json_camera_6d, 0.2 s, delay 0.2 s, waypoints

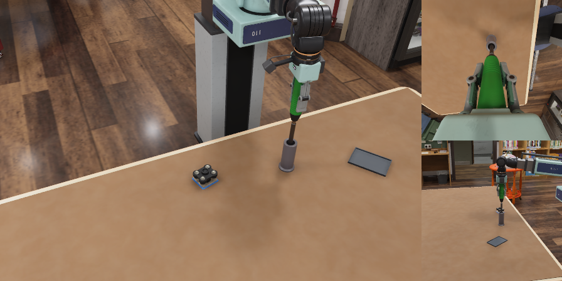R 231 -103 1086, 0 74 67, -22 -65 73, 33. Base. Camera 879, 0 -75 -66
{"arm": {"position": [0.231, -0.103, 1.086], "rotation": [-0.975, 0.152, -0.165, -0.224, -0.650, 0.726], "gripper": 0.033}, "base": [0.000, 0.000, 0.000]}

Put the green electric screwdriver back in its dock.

{"arm": {"position": [0.232, -0.053, 1.130], "rotation": [-0.974, 0.157, -0.162, -0.225, -0.647, 0.728], "gripper": 0.023}, "base": [0.000, -0.001, 0.000]}
